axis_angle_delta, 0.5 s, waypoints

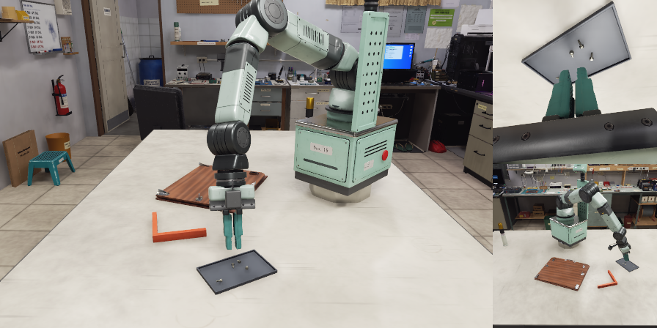R -75 538 62, -28 20 -94, -59 -81 0, 9. Camera -596 1012 487, 67 -66 -33, -70 -72 1

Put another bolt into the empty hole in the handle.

position: 0.5 -0.1 -3.7; rotation: 0.58 0.82 0.04 33.0; gripper: 1.0
